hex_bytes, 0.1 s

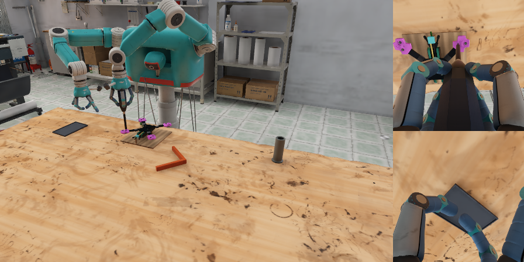R -582 535 1355, 0 100 0, -53 0 -85, 7, tips 0 -10 111, 97 0 108, 0 10 111, -96 0 109. L -335 445 1194, 0 100 1, -94 0 -33, 27, tips 0 20 122, 20 0 122, 0 -20 122, -20 0 122. Base. Camera 635, 0 44 90, 100 0 0

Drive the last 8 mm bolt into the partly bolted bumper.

800800800800800800F0E8008008008008008008008008008008008007FE805807800800800E8380080080080080080D800800800800800800800800800
